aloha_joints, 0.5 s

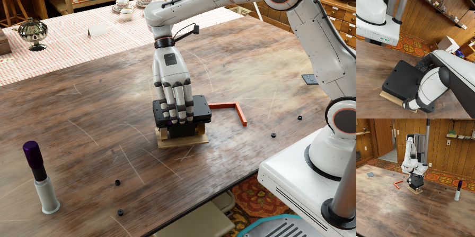R joints -21 34 84 -117 -117 82, 478 240 124, -9 -7 -99, -91 41 5, 112, tips 20 -1 177, 29 132 178, 5 133 178, -18 133 172, -39 131 154. Torso joints 428. Camera -271 785 766, 66 -46 -60, -58 -82 0
[-0.371, 0.587, 1.468, -2.040, -2.050, 1.425, 0.82, 0.020, -0.001, 0.177, 0.029, 0.132, 0.178, 0.005, 0.133, 0.178, -0.018, 0.133, 0.172, -0.039, 0.131, 0.154, 0.428]

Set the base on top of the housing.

[-0.370, 0.586, 1.481, -2.049, -2.019, 1.391, 0.72, 0.022, 0.015, 0.178, 0.030, 0.123, 0.179, 0.006, 0.129, 0.178, -0.018, 0.129, 0.173, -0.039, 0.131, 0.154, 0.428]
